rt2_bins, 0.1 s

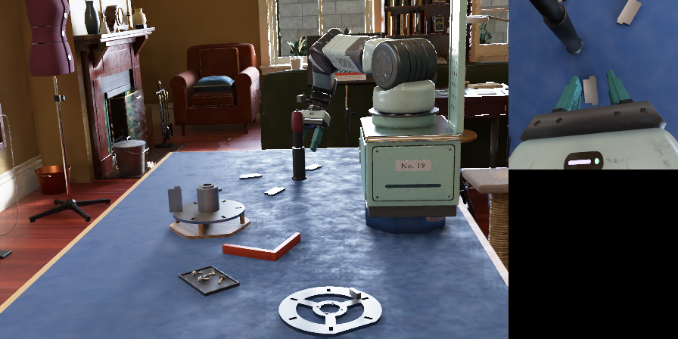R 261 -535 77, 28 52 -81, 88 -48 0, 48. Camera 162 1527 528, 13 -96 -25, -99 -12 -5

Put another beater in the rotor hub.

0 124 126 123 127 129 126 124
